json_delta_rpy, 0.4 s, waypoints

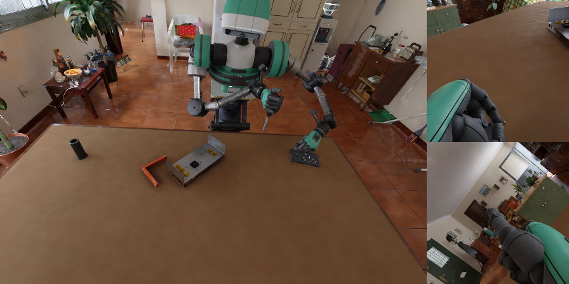R 475 162 1126, 56 83 8, 82 -56 9, 0, tips 67 94 79, 22 39 72, 5 33 61, -11 32 61, -28 42 71. L 418 315 815, -14 -50 -86, -89 45 -11, 0, tips 18 -39 106, 19 -52 108, 6 -44 70, -10 -40 63, -21 -39 57. Base. Camera 1157 -175 1515, -74 5 -68, 1 100 7

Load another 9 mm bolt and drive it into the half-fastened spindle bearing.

{"right": {"position": {"x": 0.2, "y": -0.7, "z": 0.7}, "rotation": {"roll": 0.0, "pitch": 0.0, "yaw": -0.5}, "thumb": {"thumb_x": -2.8, "thumb_y": 1.4, "thumb_z": 0.3}, "index": {"index_x": 0.2, "index_y": 0.2, "index_z": -3.8}, "middle": {"middle_x": 0.0, "middle_y": 2.0, "middle_z": -3.9}, "ring": {"ring_x": -0.2, "ring_y": 1.4, "ring_z": -2.6}, "little": {"little_x": -0.2, "little_y": 0.8, "little_z": -1.3}}, "left": {"position": {"x": 7.7, "y": -59.7, "z": 31.8}, "rotation": {"roll": -22.7, "pitch": 2.6, "yaw": 12.6}, "thumb": {"thumb_x": 0.0, "thumb_y": -0.8, "thumb_z": -0.3}, "index": {"index_x": 0.1, "index_y": 1.7, "index_z": -0.8}, "middle": {"middle_x": -0.1, "middle_y": -0.2, "middle_z": -0.3}, "ring": {"ring_x": -0.2, "ring_y": -0.2, "ring_z": -0.6}, "little": {"little_x": 0.4, "little_y": 0.0, "little_z": 0.0}}, "base": {"forward": 0.0, "left": 0.1, "turn_left": 0.0}}
